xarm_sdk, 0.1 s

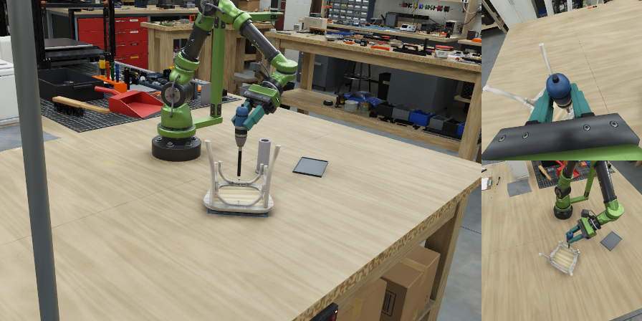R 357 -69 213, -2 -80 -60, -100 2 0, 35. Camera 1208 -1032 596, -62 70 -36, 73 68 6
arm.set_servo_cartesian([357.4, -69.2, 212.5, 179.8, -53.3, -91.0])
arm.set_gripper_position(318)

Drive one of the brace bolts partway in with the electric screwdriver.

arm.set_servo_cartesian([357.9, -65.6, 208.3, 179.7, -53.3, -90.9])
arm.set_gripper_position(228)
